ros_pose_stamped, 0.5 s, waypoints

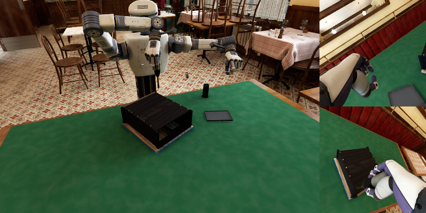R 413 -29 1054, -2 5 -100, 87 -49 -4, 26, tips 15 23 124, 23 63 125, 6 65 126, -10 43 56, -22 42 51. L 566 330 1006, 37 -25 -89, -89 19 -42, 2, tips 18 -35 107, 18 -60 108, 6 -43 74, -10 -41 66, -21 -39 59. Base. Camera 1362 -283 1441, -81 22 -55, 29 96 -4
right_pose: {position: {x: 0.4133, y: -0.0290, z: 1.0540}, orientation: {x: -0.864, y: -0.503, z: -0.005, w: 0.028}}
right_gripper: {position: 0.0258}
right_thumb: {thumb_x: 0.0152, thumb_y: 0.0228, thumb_z: 0.1242}
right_index: {index_x: 0.0234, index_y: 0.0626, index_z: 0.1255}
right_middle: {middle_x: 0.0063, middle_y: 0.0647, middle_z: 0.1256}
right_ring: {ring_x: -0.0100, ring_y: 0.0426, ring_z: 0.0560}
right_little: {little_x: -0.0217, little_y: 0.0416, little_z: 0.0507}
left_pose: {position: {x: 0.5657, y: 0.3302, z: 1.0063}, orientation: {x: -0.599, y: 0.767, z: -0.218, w: 0.074}}
left_gripper: {position: 0.0023}
left_thumb: {thumb_x: 0.0180, thumb_y: -0.0345, thumb_z: 0.1068}
left_index: {index_x: 0.0180, index_y: -0.0602, index_z: 0.1082}
left_middle: {middle_x: 0.0062, middle_y: -0.0434, middle_z: 0.0738}
left_ring: {ring_x: -0.0097, ring_y: -0.0407, ring_z: 0.0659}
left_little: {little_x: -0.0213, little_y: -0.0391, little_z: 0.0593}
base: {forward: 0.0000, left: 0.0000, turn_left: 0.000}

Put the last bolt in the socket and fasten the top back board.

right_pose: {position: {x: 0.4046, y: -0.0371, z: 1.0381}, orientation: {x: -0.863, y: -0.504, z: 0.004, w: 0.017}}
right_gripper: {position: 0.0113}
right_thumb: {thumb_x: 0.0170, thumb_y: 0.0469, thumb_z: 0.1172}
right_index: {index_x: 0.0215, index_y: 0.0508, index_z: 0.1215}
right_middle: {middle_x: 0.0054, middle_y: 0.0527, middle_z: 0.1213}
right_ring: {ring_x: -0.0100, ring_y: 0.0425, ring_z: 0.0559}
right_little: {little_x: -0.0210, little_y: 0.0410, little_z: 0.0514}
left_pose: {position: {x: 0.5592, y: 0.3393, z: 1.0223}, orientation: {x: -0.587, y: 0.767, z: -0.208, w: 0.159}}
left_gripper: {position: 0.0024}
left_thumb: {thumb_x: 0.0179, thumb_y: -0.0340, thumb_z: 0.1067}
left_index: {index_x: 0.0181, index_y: -0.0601, index_z: 0.1080}
left_middle: {middle_x: 0.0061, middle_y: -0.0436, middle_z: 0.0739}
left_ring: {ring_x: -0.0097, ring_y: -0.0408, ring_z: 0.0655}
left_little: {little_x: -0.0211, little_y: -0.0391, little_z: 0.0593}
base: {forward: 0.0000, left: 0.0002, turn_left: 0.000}
